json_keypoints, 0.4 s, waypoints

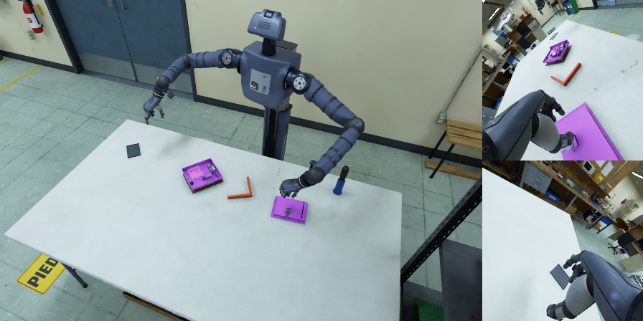R 519 -440 997, 0 -1 -100, 96 -26 0, 53, tips 15 0 124, 15 93 125, 7 43 74, -10 40 66, -21 39 59. L 445 399 860, 0 0 -100, -35 94 0, 22, tips 15 -21 124, 15 -72 125, 6 -44 74, -10 -40 66, -21 -39 59. Base. Camera 1328 752 2042, -57 -41 -71, -59 81 0
{"right": {"points": [519.3, -439.5, 1116.8, 483.9, -430.5, 996.8, 554.3, -449.8, 996.8], "thumb": [15.1, 0.2, 124.2], "index": [14.7, 93.3, 125.0], "middle": [6.5, 43.1, 74.1], "ring": [-10.0, 40.3, 65.6], "little": [-21.3, 39.1, 59.5]}, "left": {"points": [445.1, 399.1, 980.2, 437.9, 418.1, 860.1, 452.3, 379.2, 860.3], "thumb": [15.1, -21.4, 124.2], "index": [15.1, -72.2, 125.1], "middle": [6.2, -43.7, 74.0], "ring": [-10.0, -40.4, 66.1], "little": [-21.2, -38.9, 59.4]}, "base": [0.0, 0.0, 0.000]}

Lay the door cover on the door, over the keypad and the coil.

{"right": {"points": [519.3, -439.5, 1116.9, 483.8, -430.5, 996.9, 554.4, -449.8, 996.9], "thumb": [15.2, 0.2, 124.2], "index": [14.7, 92.6, 125.0], "middle": [6.6, 43.2, 74.2], "ring": [-10.0, 40.3, 65.7], "little": [-21.3, 39.1, 59.3]}, "left": {"points": [480.2, 431.2, 957.1, 473.0, 450.3, 837.1, 487.4, 411.5, 837.2], "thumb": [14.8, -21.7, 124.3], "index": [15.3, -72.7, 124.9], "middle": [6.1, -43.7, 74.1], "ring": [-10.0, -40.4, 66.2], "little": [-21.3, -38.9, 59.7]}}
